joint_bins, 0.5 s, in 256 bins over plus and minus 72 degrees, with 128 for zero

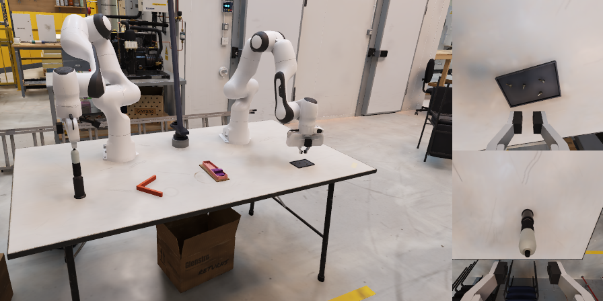R joints 24 -24 -59 146 -27 50 -105, 411 -609 243, 0 0 -100, 100 0 0, 51. L joints -18 16 0 144 0 20 -34, 500 507 76, 0 0 -100, 27 96 0, 13. Camera 1811 -701 746, -81 45 -37, 47 88 5

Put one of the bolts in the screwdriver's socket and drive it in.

136 140 117 132 134 113 123 161 126 132 131 128 124 123 113 31
